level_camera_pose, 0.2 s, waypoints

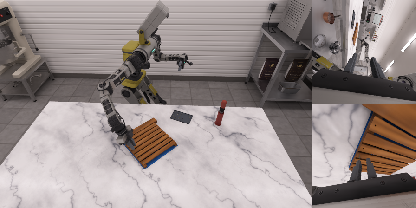R -148 925 688, 42 90 -13, 27 1 96, 16. L 199 848 1478, -32 -1 -95, 0 -100 1, 40. Base. Camera 987, -1 65 76, 100 1 0
R463731422542590487527501596016 L550712620468499405500400501040 B500500500

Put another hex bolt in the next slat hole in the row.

R471731430531595493513503599021
